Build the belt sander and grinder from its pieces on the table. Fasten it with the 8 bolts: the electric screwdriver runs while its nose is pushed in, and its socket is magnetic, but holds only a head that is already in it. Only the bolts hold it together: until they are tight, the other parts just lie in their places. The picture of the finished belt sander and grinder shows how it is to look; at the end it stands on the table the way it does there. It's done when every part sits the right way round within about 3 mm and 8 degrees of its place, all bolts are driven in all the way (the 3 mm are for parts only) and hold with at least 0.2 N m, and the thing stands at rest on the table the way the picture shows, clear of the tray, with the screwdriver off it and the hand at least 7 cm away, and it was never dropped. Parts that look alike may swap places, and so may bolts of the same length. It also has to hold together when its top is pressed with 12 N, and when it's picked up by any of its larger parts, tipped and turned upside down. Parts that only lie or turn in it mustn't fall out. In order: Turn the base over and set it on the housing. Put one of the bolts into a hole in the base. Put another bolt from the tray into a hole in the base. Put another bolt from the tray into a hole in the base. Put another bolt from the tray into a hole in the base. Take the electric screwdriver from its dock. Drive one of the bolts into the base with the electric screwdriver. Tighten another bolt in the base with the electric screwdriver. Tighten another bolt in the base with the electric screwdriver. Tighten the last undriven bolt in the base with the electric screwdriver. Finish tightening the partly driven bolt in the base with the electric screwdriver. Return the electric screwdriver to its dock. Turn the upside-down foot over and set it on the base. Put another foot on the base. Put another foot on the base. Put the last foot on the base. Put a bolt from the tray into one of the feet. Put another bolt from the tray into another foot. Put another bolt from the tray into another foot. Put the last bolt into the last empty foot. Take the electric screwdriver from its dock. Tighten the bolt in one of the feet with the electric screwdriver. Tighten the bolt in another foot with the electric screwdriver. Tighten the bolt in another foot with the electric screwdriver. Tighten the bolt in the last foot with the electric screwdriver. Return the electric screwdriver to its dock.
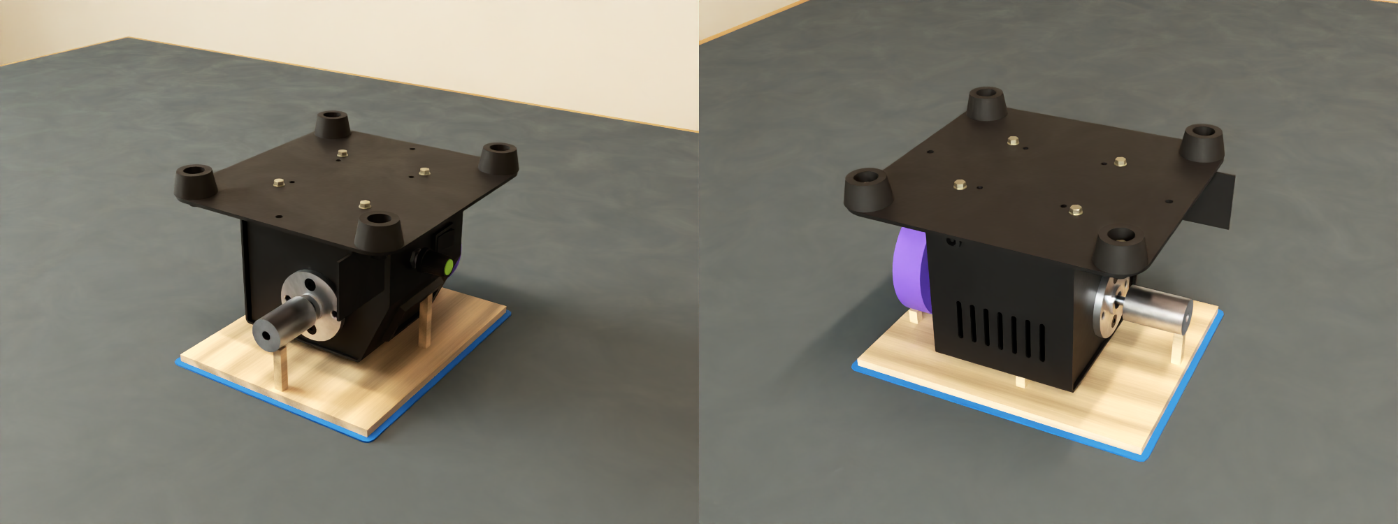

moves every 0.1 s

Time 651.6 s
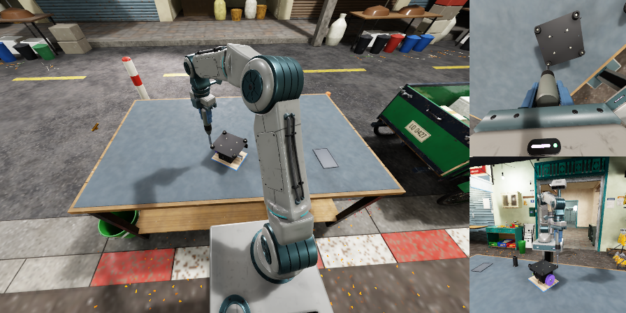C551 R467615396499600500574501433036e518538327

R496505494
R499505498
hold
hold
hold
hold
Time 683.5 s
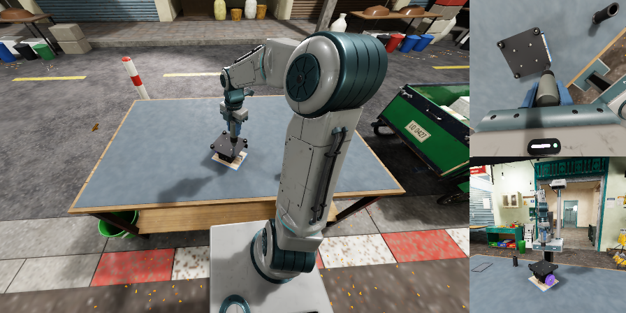C551 R499619381499600500574501433036e533525307

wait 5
R501500499
R502500498
hold
R502501501
R501501503
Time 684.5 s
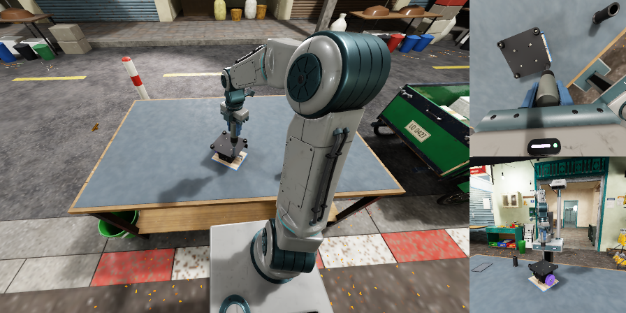C551 R500619380498600501574502433036e534525307

R500501503
R498501502
R497500501
R496500499
R497500498
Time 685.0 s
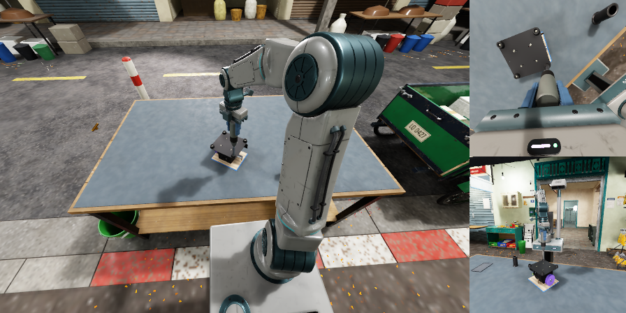C551 R499619381500600500574500432036e533525308

R499500497
R501500497
hold
R501501501
R501501502
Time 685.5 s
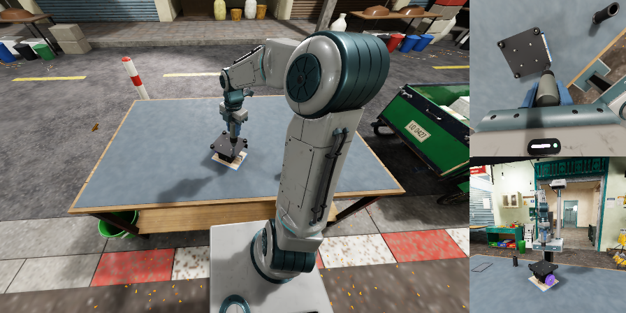C551 R499619380499600501574501433036e533525307

hold
hold
hold
hold
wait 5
R500502500
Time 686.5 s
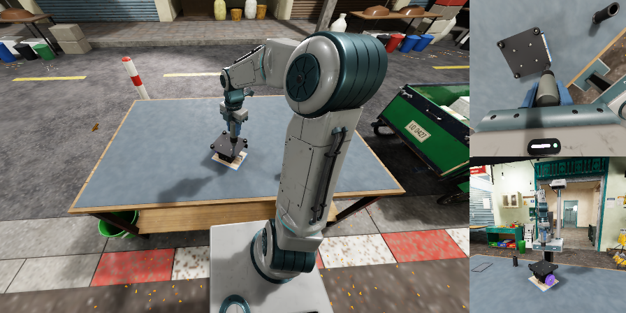C551 R499619381499600500574501433036e533525307

hold
R500503500
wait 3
R500503500
hold
hold
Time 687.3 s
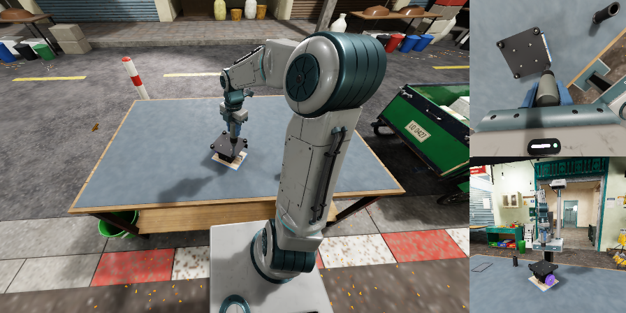C551 R499619381499600500574501433036e533525308

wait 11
R500503500
hold
hold
hold
hold
hold
R500503500
hold
hold
hold
hold
hold
hold
hold
hold
hold
R501502500
R501497500
R500491500
R497487498
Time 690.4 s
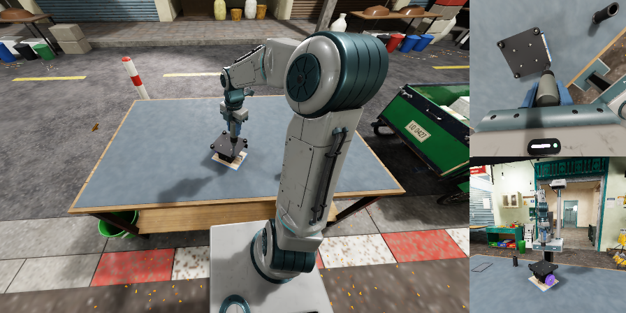C551 R499618380499600500574501433036e533525307

R494485495
R492491493501499500500
R492500494
R495505496
R499506499
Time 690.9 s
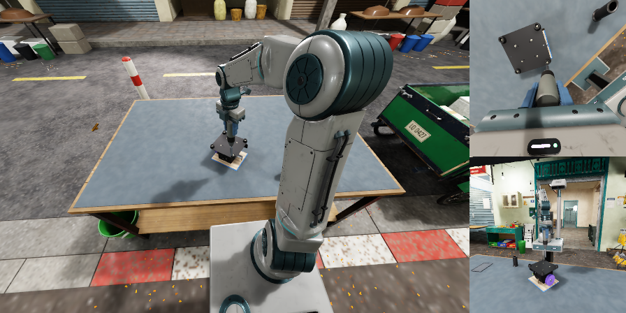C551 R496616378499600501574501433036e532524304

hold
hold
hold
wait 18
R501499500
R502499502
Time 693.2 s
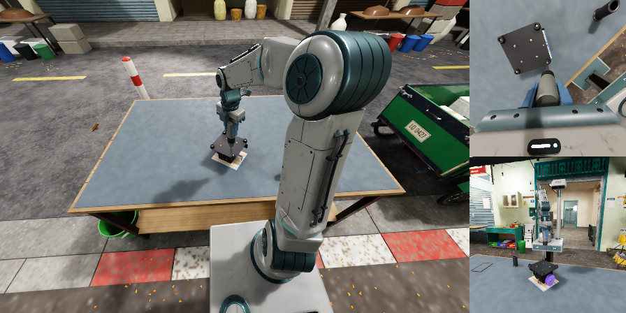C551 R496617378499600501574501433036e532524305

R503500503
R503500503
R503499503
R503499503
R503500503
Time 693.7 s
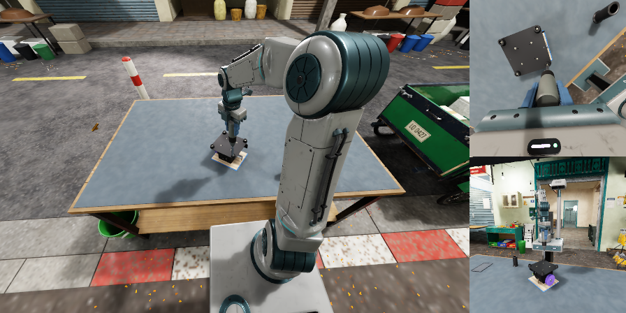C551 R498618380499600501574501433036e533525306

R503500503
hold
R501499501
hold
R501500500
hold
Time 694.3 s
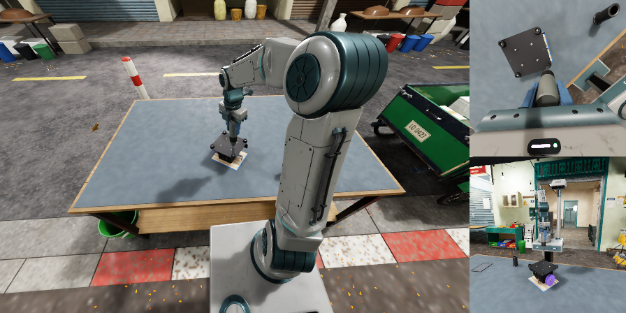C551 R498618380499600501574501433036e533525307

R500500500
hold
R500500500
R500500500
R500501500
R500499500
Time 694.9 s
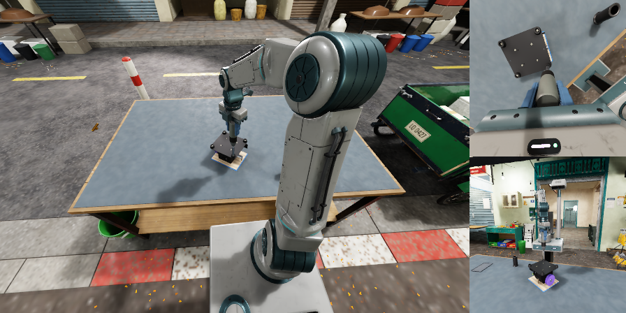C551 R498619381499600501574501433036e533525307

hold
hold
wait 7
R501499499
hold
R502499499
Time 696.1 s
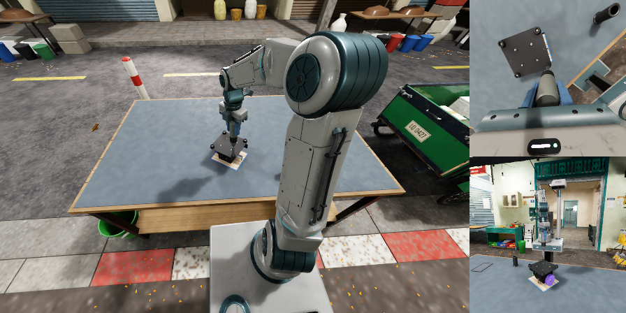C551 R499618380499600501574501433036e533525307

R503499499
hold
R501500500
hold
hold
hold
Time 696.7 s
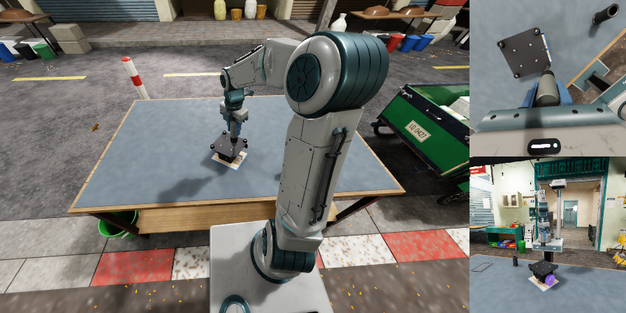C551 R499619380499600501574501433036e533525307

hold
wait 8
R499499500
R499500500
R498500500
R499500499
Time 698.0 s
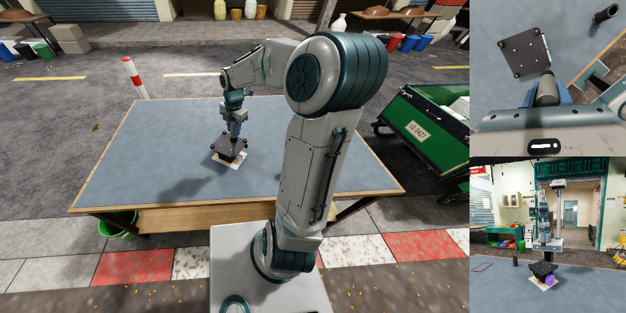C551 R499619380499600501574501433036e533525307

R500500499
R501500499
R502500500
hold
R501501501
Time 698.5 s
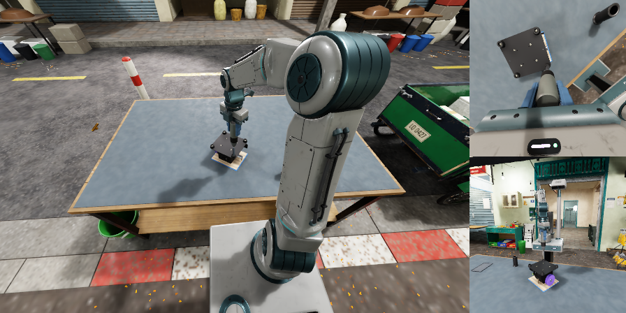C551 R499619380499600501574502433036e533525306

R501500501
R500500502
hold
R499500501
R499500500
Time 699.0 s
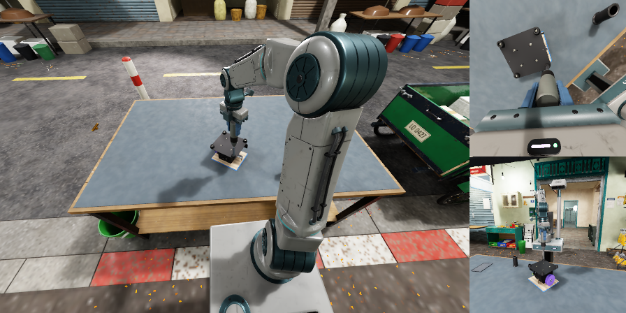C551 R499619381499600500574501433036e533525307

R500500499
hold
hold
hold
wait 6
R500500499
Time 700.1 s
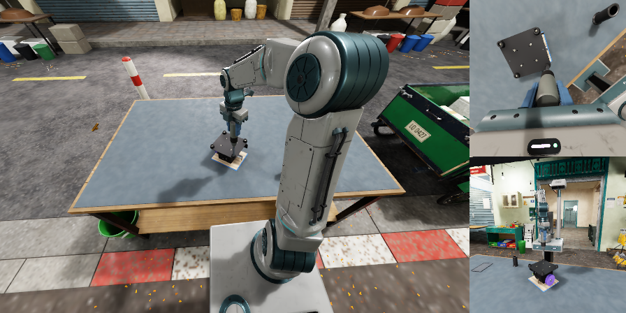C551 R499619380499600501574501433036e533525307

R501500498
R501500499
R502500500
R501500502
R501500502
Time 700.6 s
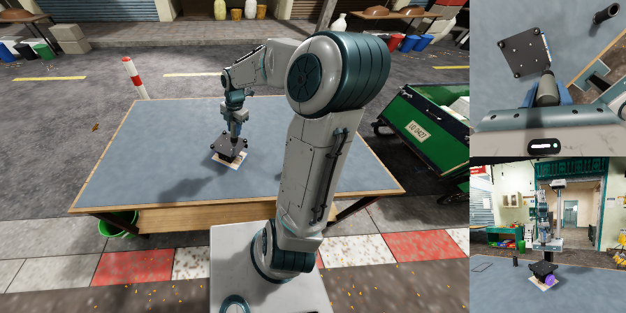C551 R499619380498600500574502433036e534525306

R499500502
R498500502
R498500501
R498500499
R499500498
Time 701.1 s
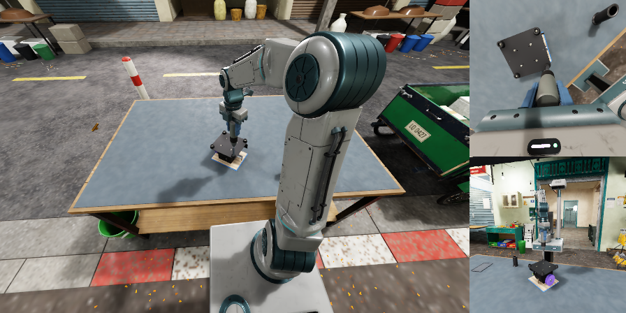C551 R499619380500600501574501433036e533525307

hold
R501500500
hold
hold
hold
hold
